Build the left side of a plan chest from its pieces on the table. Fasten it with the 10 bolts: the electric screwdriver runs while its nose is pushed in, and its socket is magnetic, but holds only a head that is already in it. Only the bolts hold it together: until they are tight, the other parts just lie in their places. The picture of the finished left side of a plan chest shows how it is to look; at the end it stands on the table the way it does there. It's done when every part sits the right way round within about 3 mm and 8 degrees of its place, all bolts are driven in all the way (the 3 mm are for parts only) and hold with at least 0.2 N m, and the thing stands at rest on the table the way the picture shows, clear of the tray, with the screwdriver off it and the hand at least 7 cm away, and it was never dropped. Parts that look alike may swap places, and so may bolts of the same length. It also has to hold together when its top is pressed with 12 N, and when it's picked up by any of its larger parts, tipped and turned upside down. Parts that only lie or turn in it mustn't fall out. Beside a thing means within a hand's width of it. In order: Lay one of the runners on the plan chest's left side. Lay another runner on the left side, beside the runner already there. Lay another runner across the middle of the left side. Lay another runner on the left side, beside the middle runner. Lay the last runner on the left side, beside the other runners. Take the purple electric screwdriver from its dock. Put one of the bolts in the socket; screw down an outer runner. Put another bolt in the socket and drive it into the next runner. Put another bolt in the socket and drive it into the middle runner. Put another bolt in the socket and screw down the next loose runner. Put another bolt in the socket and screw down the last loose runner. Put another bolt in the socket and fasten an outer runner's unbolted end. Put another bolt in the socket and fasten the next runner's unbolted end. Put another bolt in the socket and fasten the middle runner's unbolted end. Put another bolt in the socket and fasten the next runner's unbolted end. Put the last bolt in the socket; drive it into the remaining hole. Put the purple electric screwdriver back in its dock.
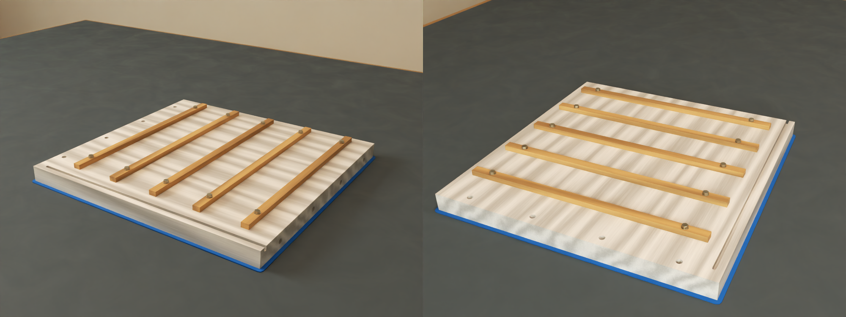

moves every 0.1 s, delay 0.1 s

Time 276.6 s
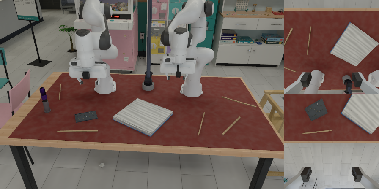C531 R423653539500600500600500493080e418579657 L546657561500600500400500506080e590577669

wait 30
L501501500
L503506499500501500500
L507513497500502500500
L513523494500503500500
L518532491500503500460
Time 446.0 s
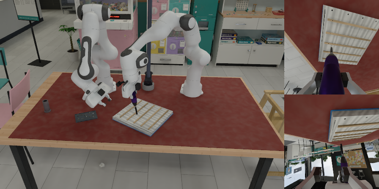C531 R437707572573560468550484585032e416580654 L482689565512599502540494591035e557592641

R446526500517507526500
R446526499516507526500
R446525499516508526500
R446524500515509526500
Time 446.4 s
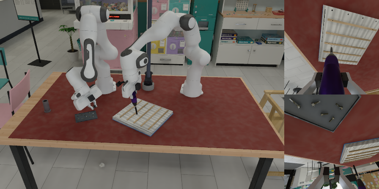C531 R413717573544588481563484576009e414582650 L482689565512599502540494591035e557592641

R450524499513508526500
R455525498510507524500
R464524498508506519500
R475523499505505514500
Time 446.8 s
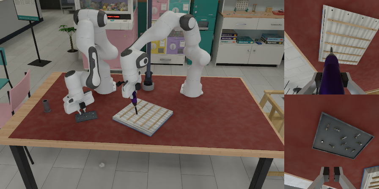C531 R393728573511599496575494566009e412586640 L482689565512599502540494591035e557592641

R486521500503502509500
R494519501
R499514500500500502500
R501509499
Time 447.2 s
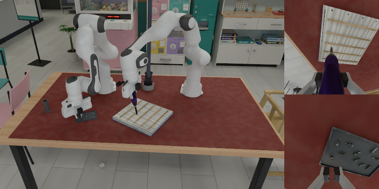C531 R388736573500600500578499563009e413592631 L482689565512599502540494591035e557592641

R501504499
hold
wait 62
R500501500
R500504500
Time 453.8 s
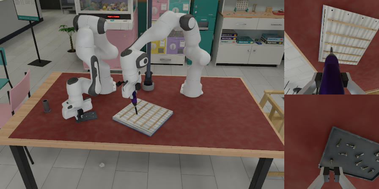C531 R388737572500600500578500563009e413593629 L482689565512599502540494591035e557592641

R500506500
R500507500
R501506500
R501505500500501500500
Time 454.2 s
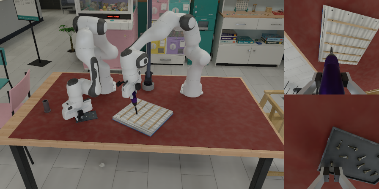C531 R388740572500600500578500563009e413595627 L482689565512599502540494591035e557592641

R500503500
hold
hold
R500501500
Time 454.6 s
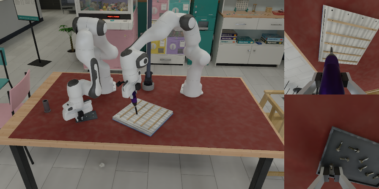C531 R388741572500600500578500562009e412595626 L482689565512599502540494591035e557592641

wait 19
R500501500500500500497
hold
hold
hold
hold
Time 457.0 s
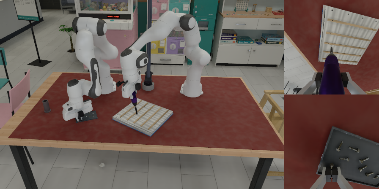C531 R388741572500600500578500562002e412595626 L482689565512599502540494591035e557592641

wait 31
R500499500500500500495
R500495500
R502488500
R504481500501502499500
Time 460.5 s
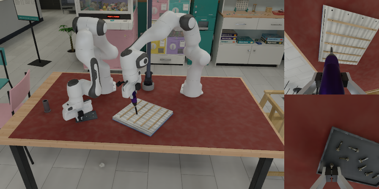C531 R388740573500600500578500562002e412595626 L482689565512599502540494591035e557592641

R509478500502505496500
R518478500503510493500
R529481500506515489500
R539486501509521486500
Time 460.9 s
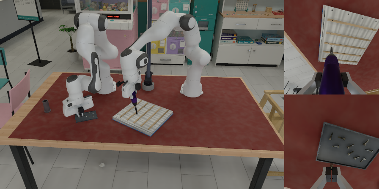C531 R392732573505600502583494555001e414589634 L482689565512599502540494591035e557592641

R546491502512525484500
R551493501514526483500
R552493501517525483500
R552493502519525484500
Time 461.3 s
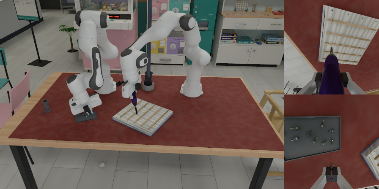C531 R411727573529595511593469521001e416587637 L482689565512599502540494591035e557592641

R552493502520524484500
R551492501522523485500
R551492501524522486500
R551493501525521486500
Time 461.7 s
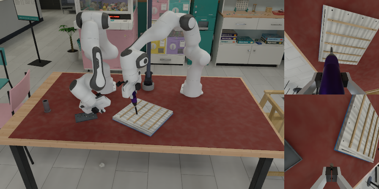C531 R433724574555580522583450476001e417589634 L482689565512599502540494591035e557592641

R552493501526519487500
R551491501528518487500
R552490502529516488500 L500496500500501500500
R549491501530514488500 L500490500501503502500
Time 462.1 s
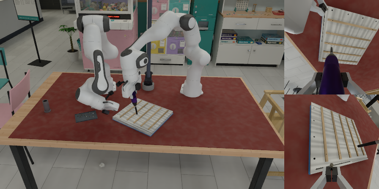C531 R455720574576558530561455435001e419593628 L482689565512599502540494591035e557592641

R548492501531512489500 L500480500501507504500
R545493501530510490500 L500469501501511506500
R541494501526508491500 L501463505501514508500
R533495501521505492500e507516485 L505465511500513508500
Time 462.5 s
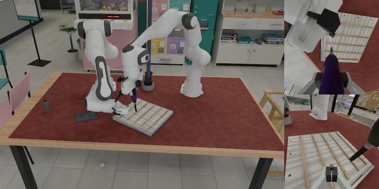C531 R476716575588531535542483411001e421600621 L482681565507600502550495587035e561589642

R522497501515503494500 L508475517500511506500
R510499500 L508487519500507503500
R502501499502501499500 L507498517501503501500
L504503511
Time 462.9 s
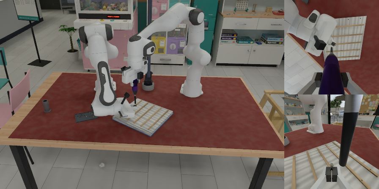C531 R486715575592516536537500407001e423604617 L485671571498600501563500577035e571583647

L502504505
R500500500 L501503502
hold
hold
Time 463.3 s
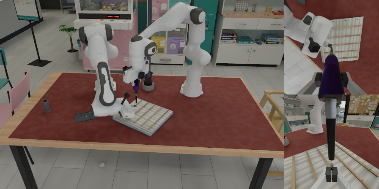C531 R486715575592515536536501407001e423605616 L486672574498600502564500577035e573582648

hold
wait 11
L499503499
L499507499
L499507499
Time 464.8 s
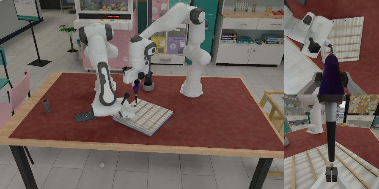C531 R486715575592515536536501407001e423605616 L486673574498600502564500577035e573582648

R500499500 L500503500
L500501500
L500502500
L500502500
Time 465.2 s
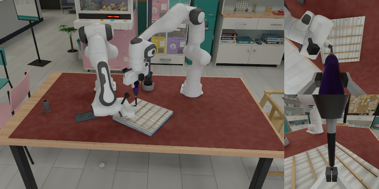C531 R486715575592515536536500407001e423604617 L486675574498600502564500577035e572583647

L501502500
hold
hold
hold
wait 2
